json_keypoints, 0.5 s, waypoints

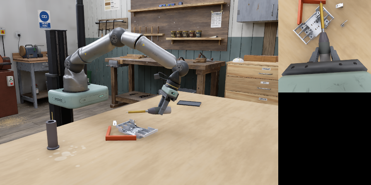R 650 23 88, -29 -31 -91, -74 67 0, 36. Base. Camera 1279 -928 430, -61 76 -22, 78 62 0
{"arm": {"points": [684.3, 60.5, 196.9, 670.5, 4.2, 88.2, 629.0, 41.8, 88.4]}, "base": [0.0, 0.0, 0.000]}

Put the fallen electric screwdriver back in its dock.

{"arm": {"points": [674.3, 59.6, 206.3, 646.8, 15.3, 97.8, 632.0, 28.8, 97.9]}}
